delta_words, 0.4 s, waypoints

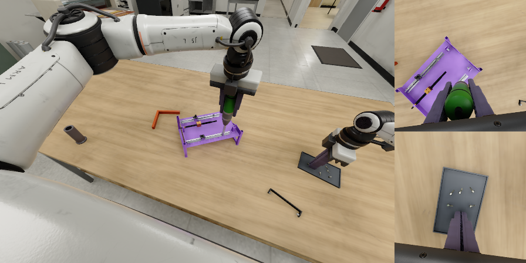R 489 528 264, 0 100 0, -54 0 -84, 2. L 115 332 383, 9 98 20, 92 0 -40, 37. Base. Head 18 50. Camera 543, 0 76 65, 100 0 0

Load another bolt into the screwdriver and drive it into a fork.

R left 80 up 75 away 1 tipaway 13 ccw 13 tipleft 15 close 2 L down 4 tipaway 0 close 37 B500500500
